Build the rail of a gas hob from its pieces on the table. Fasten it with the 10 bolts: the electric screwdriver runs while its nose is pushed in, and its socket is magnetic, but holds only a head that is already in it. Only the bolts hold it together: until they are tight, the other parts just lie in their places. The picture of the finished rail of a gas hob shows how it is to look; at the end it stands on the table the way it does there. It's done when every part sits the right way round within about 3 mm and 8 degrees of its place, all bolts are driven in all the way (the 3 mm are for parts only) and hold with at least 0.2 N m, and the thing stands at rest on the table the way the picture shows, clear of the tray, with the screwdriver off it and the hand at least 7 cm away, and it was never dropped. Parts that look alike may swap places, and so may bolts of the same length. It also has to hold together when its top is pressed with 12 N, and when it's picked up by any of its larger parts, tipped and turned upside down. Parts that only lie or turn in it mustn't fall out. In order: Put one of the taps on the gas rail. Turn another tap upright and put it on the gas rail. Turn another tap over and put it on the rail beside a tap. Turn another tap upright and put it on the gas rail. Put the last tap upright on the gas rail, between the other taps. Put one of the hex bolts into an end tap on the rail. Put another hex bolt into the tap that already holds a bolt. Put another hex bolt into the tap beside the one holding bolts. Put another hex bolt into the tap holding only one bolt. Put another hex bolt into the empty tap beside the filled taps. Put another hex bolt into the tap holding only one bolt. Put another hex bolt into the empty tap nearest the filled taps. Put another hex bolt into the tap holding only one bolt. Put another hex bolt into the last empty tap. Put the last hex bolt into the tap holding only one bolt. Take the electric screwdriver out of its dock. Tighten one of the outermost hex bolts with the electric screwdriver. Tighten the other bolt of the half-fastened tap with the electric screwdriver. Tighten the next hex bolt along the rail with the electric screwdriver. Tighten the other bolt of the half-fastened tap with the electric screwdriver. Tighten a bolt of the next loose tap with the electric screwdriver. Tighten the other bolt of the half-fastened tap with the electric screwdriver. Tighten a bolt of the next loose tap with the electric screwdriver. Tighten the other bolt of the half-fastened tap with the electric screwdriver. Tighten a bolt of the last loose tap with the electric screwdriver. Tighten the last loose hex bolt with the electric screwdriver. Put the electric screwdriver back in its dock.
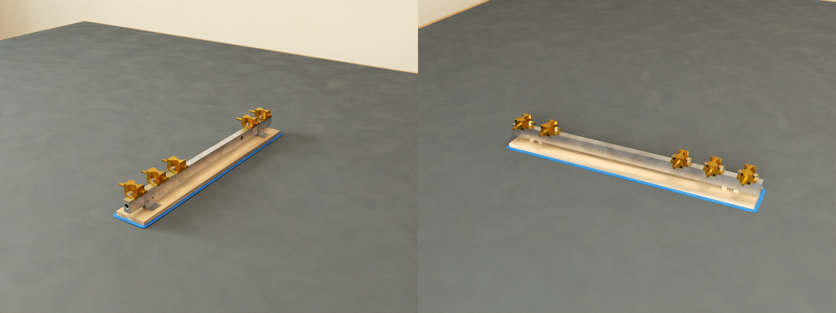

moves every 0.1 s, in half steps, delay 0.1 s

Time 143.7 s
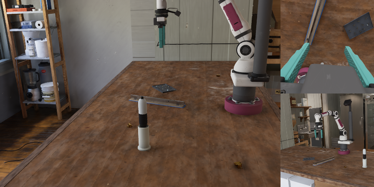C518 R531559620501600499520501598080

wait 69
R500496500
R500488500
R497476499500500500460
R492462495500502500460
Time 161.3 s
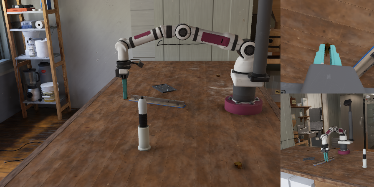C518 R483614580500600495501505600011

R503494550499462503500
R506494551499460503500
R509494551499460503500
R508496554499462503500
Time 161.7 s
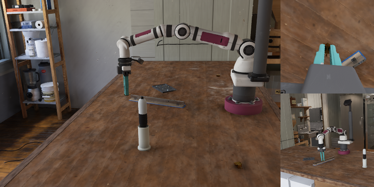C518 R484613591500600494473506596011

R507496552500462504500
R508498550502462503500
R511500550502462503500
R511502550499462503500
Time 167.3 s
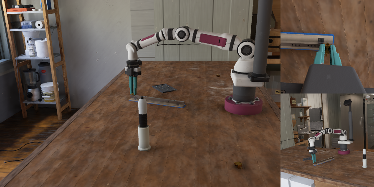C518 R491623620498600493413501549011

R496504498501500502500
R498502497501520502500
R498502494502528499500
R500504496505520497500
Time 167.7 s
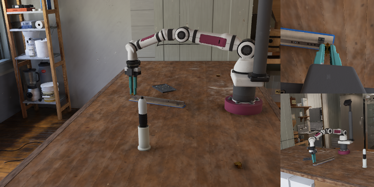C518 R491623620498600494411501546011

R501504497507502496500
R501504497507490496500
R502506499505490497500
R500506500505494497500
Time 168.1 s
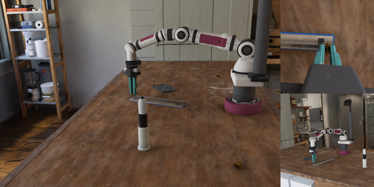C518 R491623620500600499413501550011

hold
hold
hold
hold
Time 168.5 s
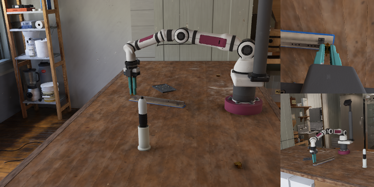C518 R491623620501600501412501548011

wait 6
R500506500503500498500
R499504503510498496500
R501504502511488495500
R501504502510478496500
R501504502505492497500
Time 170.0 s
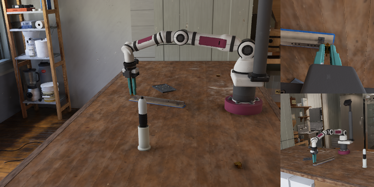C518 R491623620506599509413501550011

R502504503500486500500
R502504503500470500500
R502502503502468499500
R503502505502490499500
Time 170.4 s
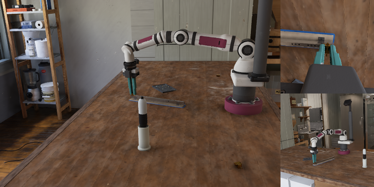C518 R491623620505600508411500546011

R503504505500516500500
R503504505498528501500
R502504506497524502500
R502504506495510503500
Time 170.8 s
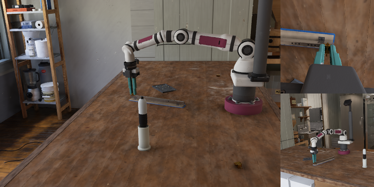C518 R491623620504600507413500549011

R500504504495494503500
R500504504495488503500
R500504504495492503500
hold
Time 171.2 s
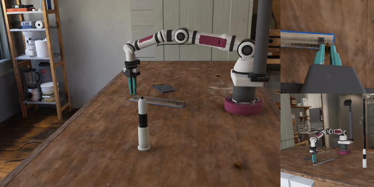C518 R491623620502600502413501549011

hold
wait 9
R499504503
R498504501502498499514
R499502498502498499513
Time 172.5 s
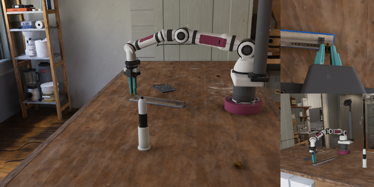C518 R491623620501600500412501548011

hold
R500500500
hold
hold
hold
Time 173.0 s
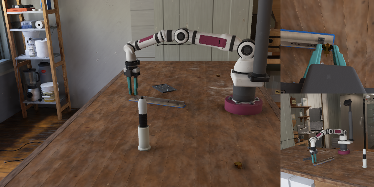C518 R491623620502600501412501547024

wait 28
R500498500
R500488500
R500476504500502500523
R505462511498502501500
R511456521497504502500
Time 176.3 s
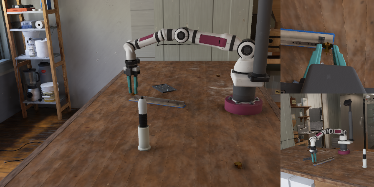C518 R491621620502600501412501548024

R528468544494510502500
R546482568489516502500
R559492578489518505500
R565496580489520505500
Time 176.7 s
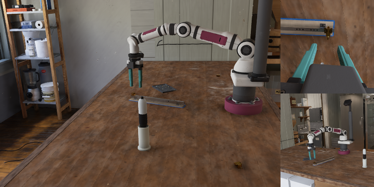C518 R496614629500600496416502553047

R568500577489522505500
R573504577490524506500
R578504574491524508500
R581502572491524508500
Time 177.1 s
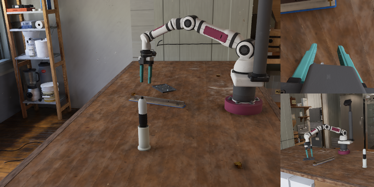C518 R510614645493599489425503566047

R582502569493526507500
R582502566493528507500
R586506561493528507500
R590506559495528508500
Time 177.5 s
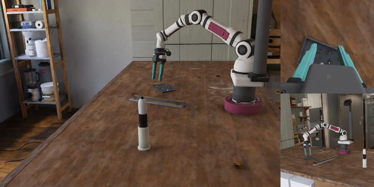C518 R527614660484598485438502579047

R595502553495530508500
R597498548495532508500
R598502542497532507500
R599506537500532507500
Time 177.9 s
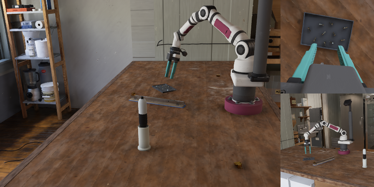C518 R546615671474595485457502590047

R604504529500534507500
R608502521499536506500
R610502516498536504500
R608504510499536503500
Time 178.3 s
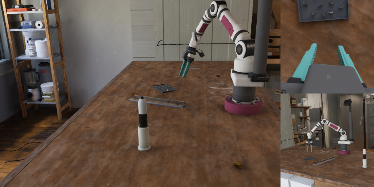C518 R568616677465593492480501598047

R608504502499536503500
R607504496501536502500
R606504494501538502500
R605504490500538500500
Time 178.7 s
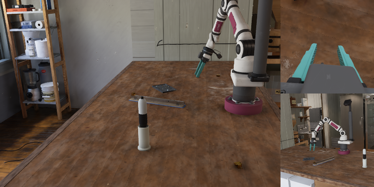C518 R590616678461592502506500600047

R604506481500538500500
R599506470499538498500
R600508463498538497500
R602510459498538497500
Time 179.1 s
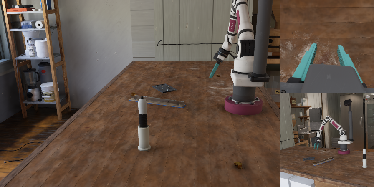C518 R612617674462591514534500594047

R598512452498540497500
R592516446497538495500
R582516443494536494500
R571516443494532494500
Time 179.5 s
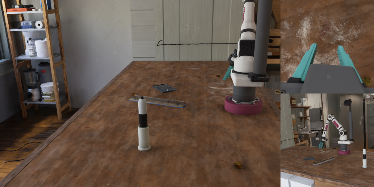C518 R632619665468592523559500581047

R551516453494524494500
R535518466494518494500
R523516476495512496500
R514514481496508498500
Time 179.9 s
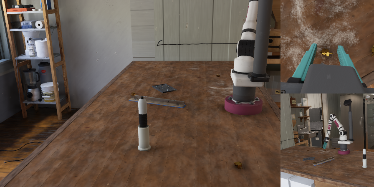C518 R644622655475594525573501568047

R510510489
R504506495499502498500
R502504499
hold
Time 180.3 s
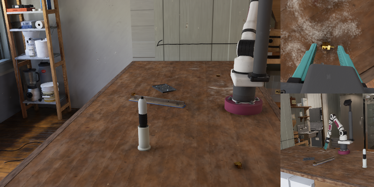C518 R646625652477594525576501565047

R500500500
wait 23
R500500500500500500497
R500508500500498500500
R499516498500496500500
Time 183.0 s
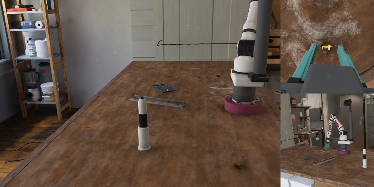C518 R646625652477594525576501565047

R502518499
R502514499500498500500
R500510500
R498508501
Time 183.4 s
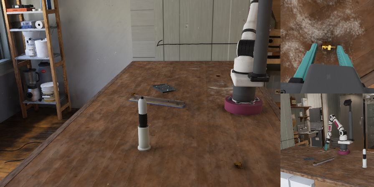C518 R646628652477594524574501567044

hold
R500502500
hold
hold
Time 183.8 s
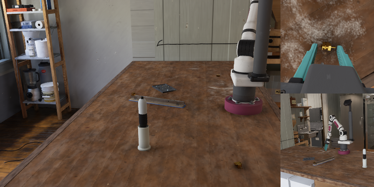C518 R646629652477594524574501567044

hold
R500500500500500500497
R500500500500500500496
R500500500500500500508
R500500500500500500497
hold
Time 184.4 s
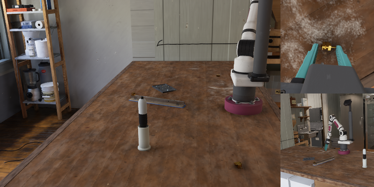C518 R646629652477594524574501567040

hold
R500500500500500500497
hold
R500500500500500500497
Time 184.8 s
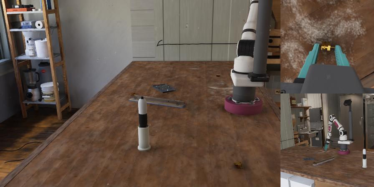C518 R646629652477594524574501567035

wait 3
R501498502
R501494502
R500490500
R499486498
R500482500
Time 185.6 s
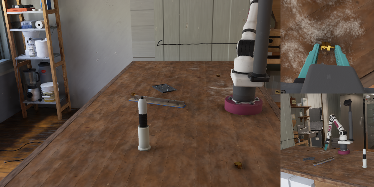C518 R646628652477594524574501567035

R500482500
R500486500
R500492500
R501496502
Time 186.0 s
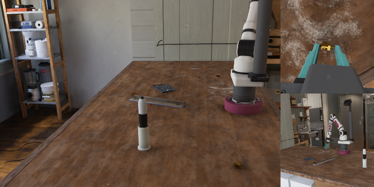C518 R646625652477594524574501567035

hold
hold
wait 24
R497496502
R490490506499498503500
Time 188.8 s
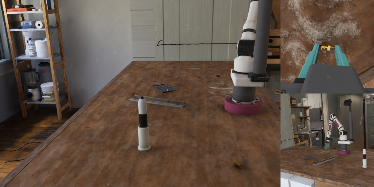C518 R646624652477594524574501567035

R475484513498498508500
R458484520497496514500
R436486526491494520500
R416488528485490524500
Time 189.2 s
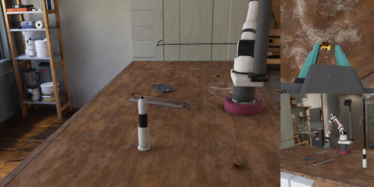C518 R641622655472593522573506568035

R402488522478488526500
R396490512474488526500
R397494502469488522500
R401496490467488519500
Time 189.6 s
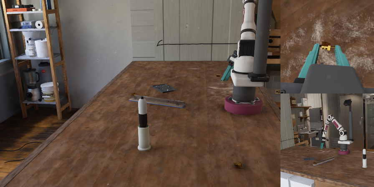C518 R622619660456590506565527571035

R407496481464488514500
R415496474463490509500
R421496469463490505500
R429496467462490500500
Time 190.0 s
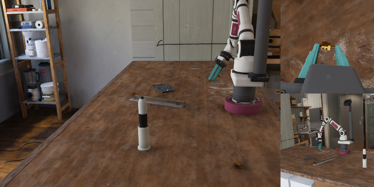C518 R603618656449584480556550566035

R435498465460490497500
R440500465462490493500
R443500463464492488500
R448498462464492485500
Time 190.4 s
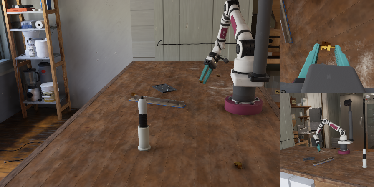C518 R589618650454576454554565554035

R452498462465492482500
R455498462468492480500
R456498461471494476500
R461496461473494472500
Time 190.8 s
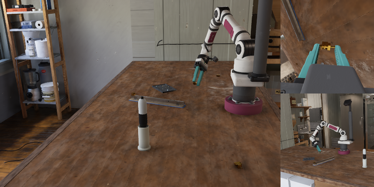C518 R579618642467568434560569541035

R466496462475494471500
R469496465476494470500
R470498467480494468500
R469498465483494466500
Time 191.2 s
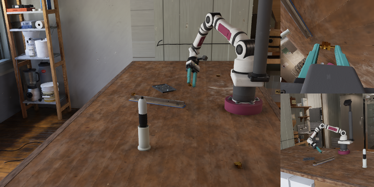C518 R571617634484559421572561532035

R469498465485496465500
R470500464486496464500
R470500464489496464500
R469500463491496463500
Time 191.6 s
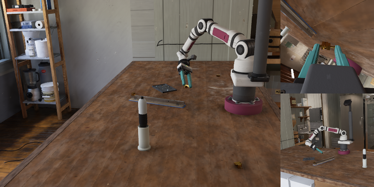C518 R565616627502552414585544529035

R469498463492498462500
R468498461494498461500
R467502464498498463500
R470508464501498464500
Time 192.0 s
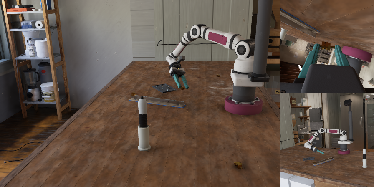C518 R558616619518544412593521529035

R477516472501498471500
R485528481501500483500
R492538491500502493500
R495542496
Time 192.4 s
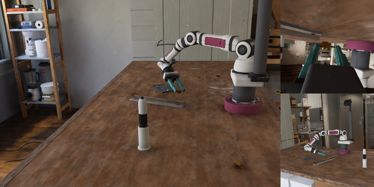C518 R553620613529540413595501531035

R498536501500500500500
R499520503
hold
R499502503
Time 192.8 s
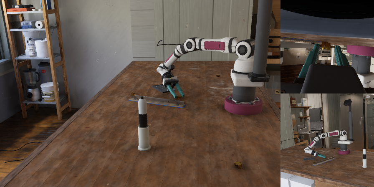C518 R553627613529539413595500531035

R499502503
hold
R500504500
R500504500
